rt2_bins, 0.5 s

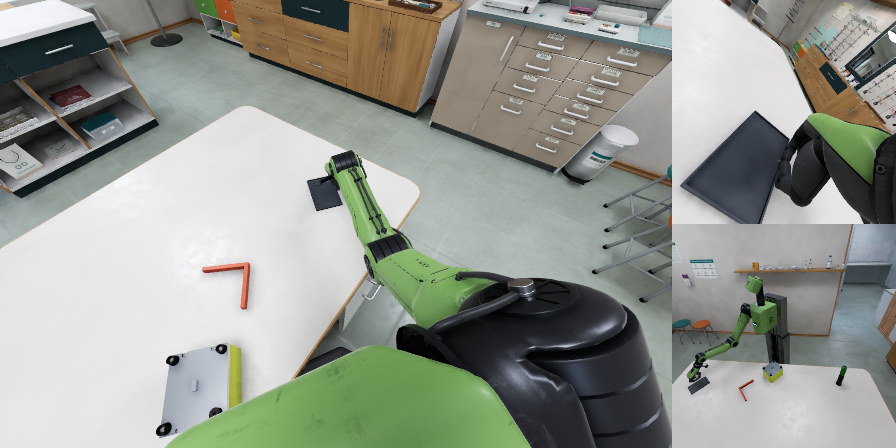R 673 -249 788, 1 -11 -99, 100 -7 2, 0, tips 18 40 105, 19 54 107, 6 44 67, -10 42 60. Base. Head -22 56. Camera 116 -27 1435, 52 -21 -83, -38 -93 0

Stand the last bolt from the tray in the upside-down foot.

0 127 128 131 128 128 128 255 128 128 128 128 128 128 128 128 129 128 127 129 128 128 128 128 128
